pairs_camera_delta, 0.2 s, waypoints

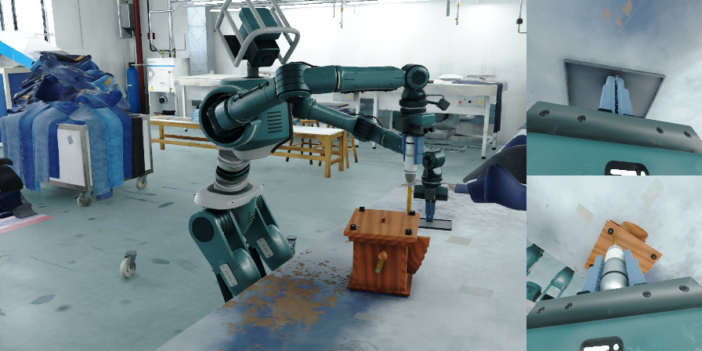R 386 -45 1421, 6 97 25, 43 21 -88, 31. L 577 148 1906, 2 97 24, 92 8 -38, 2. Base. Camera 623, -2 -97 -24

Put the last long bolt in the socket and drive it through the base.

R: position x=+1 y=+13 z=+3 rotation rx=-0.2 ry=-0.1 rz=+0.4 grip=-31 | L: position x=+0 y=+1 z=+1 rotation rx=-0.1 ry=+0.6 rz=+0.2 grip=+3 | base forward=+0 left=-1 turn_left=+0.0
